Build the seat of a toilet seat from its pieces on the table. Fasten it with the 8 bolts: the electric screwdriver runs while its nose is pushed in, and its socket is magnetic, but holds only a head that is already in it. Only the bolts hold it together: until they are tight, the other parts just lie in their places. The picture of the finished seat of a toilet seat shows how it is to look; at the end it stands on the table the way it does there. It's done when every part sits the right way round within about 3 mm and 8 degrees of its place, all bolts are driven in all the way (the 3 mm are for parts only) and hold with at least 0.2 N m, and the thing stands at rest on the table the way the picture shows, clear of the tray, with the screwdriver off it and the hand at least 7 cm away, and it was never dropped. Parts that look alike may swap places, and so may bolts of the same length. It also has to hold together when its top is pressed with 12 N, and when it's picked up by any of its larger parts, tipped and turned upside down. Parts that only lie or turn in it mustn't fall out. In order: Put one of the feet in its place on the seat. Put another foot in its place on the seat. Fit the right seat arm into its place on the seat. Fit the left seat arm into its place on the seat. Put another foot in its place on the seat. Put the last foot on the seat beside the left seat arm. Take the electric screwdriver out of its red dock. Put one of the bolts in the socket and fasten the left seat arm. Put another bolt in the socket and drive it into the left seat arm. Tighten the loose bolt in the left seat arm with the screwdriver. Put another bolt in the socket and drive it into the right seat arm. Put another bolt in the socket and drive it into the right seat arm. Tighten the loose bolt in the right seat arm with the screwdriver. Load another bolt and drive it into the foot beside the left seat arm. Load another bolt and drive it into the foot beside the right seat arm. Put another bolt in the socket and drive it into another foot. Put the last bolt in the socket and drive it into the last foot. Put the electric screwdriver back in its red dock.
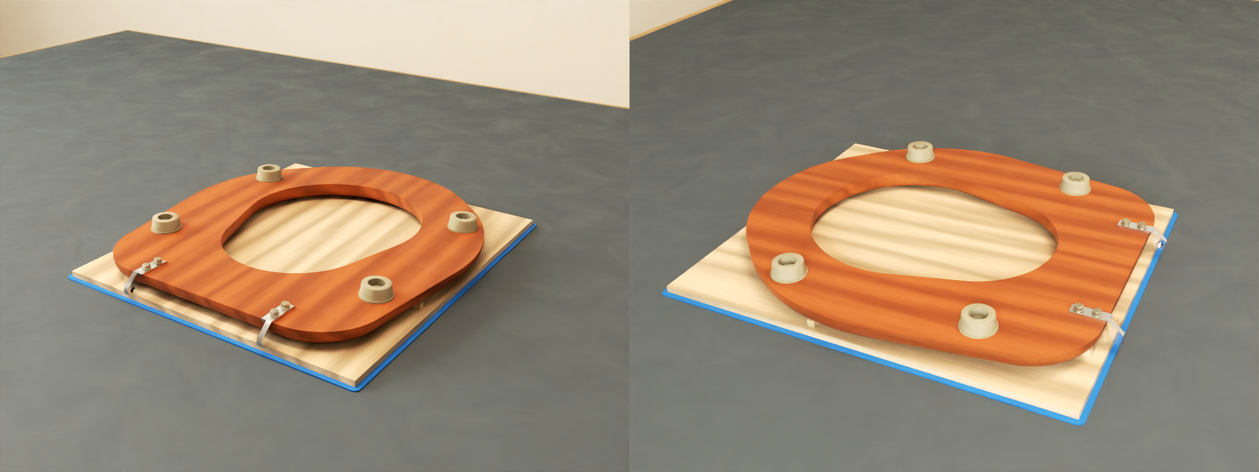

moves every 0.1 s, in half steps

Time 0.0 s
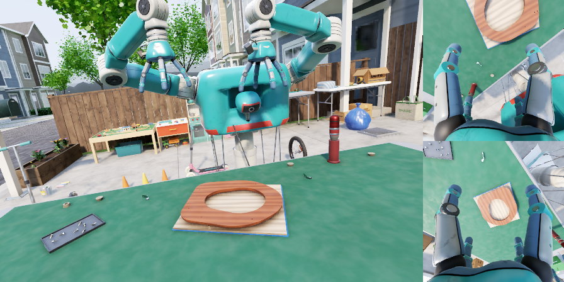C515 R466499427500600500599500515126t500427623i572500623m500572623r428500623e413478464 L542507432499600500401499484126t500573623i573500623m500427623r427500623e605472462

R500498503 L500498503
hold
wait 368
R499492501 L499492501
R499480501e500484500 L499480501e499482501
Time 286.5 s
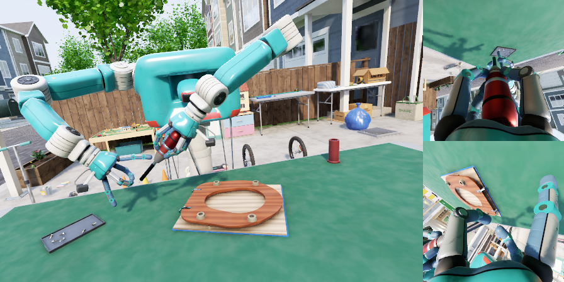C515 R433565406568572515476502597016t500486611i591500613m500515610r410500613e352490441 L463543404430571501532533411028t500524622i518500622m500482623r476500622e558473434

R443480493483484509500r493500495 L522480491476528488500i463502470m504536472r540502468
R432484491475474515500t500501499m500499499 L520484494466542484500i463502470m504536472r540502468
R425490487469466518500t500504498i499500500m500495497r500500501 L515492495456554480500i463502470m504536472r540502468
R422496481467460521500t500505497i495500504m500493495r505500504 L513498498453562477500i463502470m504536472r540502468
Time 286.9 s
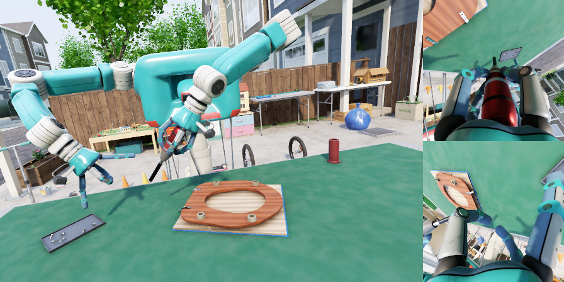C515 R420563403558581514458515590014t500487610i595500610m500514610r405500609e348484445 L467541403438579502506508400028t500524622i518500622m500482623r476500622e557469434

R419502479467456521500t500505498i495500504m500493496 L511504500451568476500i463502470m504536472r540502468
R420506480468456522500i495500504m500496498r505500504 L511506497454570476500i463502470m504536472r540502468
R419512481470454524500t500502499i495500504m500497499r505500504 L511508497460574476500i463502470m504536472r540502468
R420516483472452524500t500501501i494500504m500499501r505500504 L508510497462576476500i463502470m504536472r540502468e466498498
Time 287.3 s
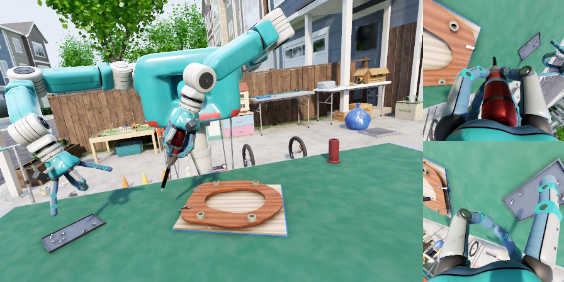C515 R401565398539592509428524565003t500492608i589500614m500508607r410500614e346482447 L470544402455589502453478414028t500524622i518500622m500482623r476500622e552468434

R424524481477452525500t500496503i507500494m500504504r493500494e501498499 L507512498467576477500i463502470m504536472r540502468
R429528480480452525500t500497503r494500495 L507510498471578475500i463502470m504536472r540502468
R431532480482450525500i509500493m500504503r495500496 L507510498474580475500i463502470m504536472r540502468
R434540485485452525500i504500497m500502502r497500497 L504516501479580475500i463502470m504536472r540502468
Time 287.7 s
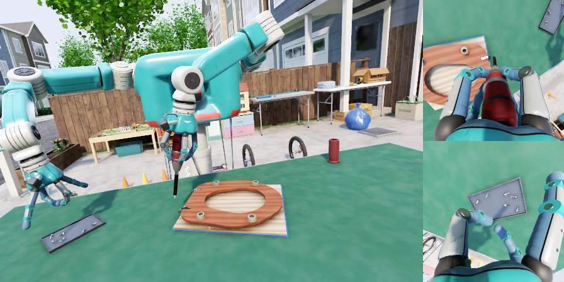C515 R382574393516599504404514525009t500489611i595500609m500511610r408500612e346483447 L473549401476597501407478470028t500524622i518500622m500482623r476500622e544469433

R443540485487456523500i502500499r497500497 L501514501484578476500i463502470m504536472r540502468
R453540489489462520500r497500497 L503512503487572479500i463502470m504536472r540502468
R467538494492470517500 L503510503491562483500i463502470m504536472r540502468
R479528496495480511500 L501508501494544486500i463502470m504536472r540502468
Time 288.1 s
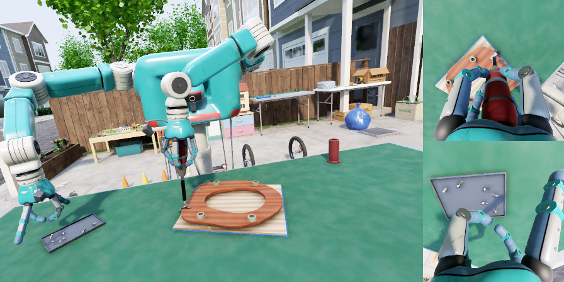C515 R373583390501600500400501498009t500489611i597500608m500512611r408500612e348487445 L474553401492600501403492521028t500524622i518500622m500482623r476500622e536472433

R490518499497490506500 L501504501497526492500i463502470m504536472r540502468
R496508502 L500498503498514496500i463502470m504536472r540502468
Li463502470m504536472r540502468
Li463502470m504536472r540502468
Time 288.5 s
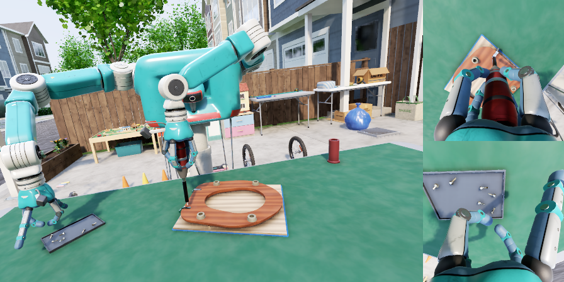C515 R372586390500600499400500496009t500489611i596500608m500512611r408500612e349488444 L474554401495600500405495530028t500524622i518500622m500482623r476500622e534473434

Li463502470m504536472r540502468
Li463502471m504536473r540502468
Li463502471m504536473r540502468
Li463502470m504536472r540502468
Li463502470m504536472r540502468
Li463502470m504536472r540502468
Li463502471m504536473r540502468
Li463502471m504536473r540502468
Li463502470m504536472r540502468
Li463502470m504536472r540502468
Li463502470m504536472r540502468
Li463502471m504536473r540502468
Li463502471m504536473r540502468
Li463502471m504536473r540502468
Li463502470m504536472r540502468
Li463502470m504536472r540502468
L500496503i463502471m504536473r540502468
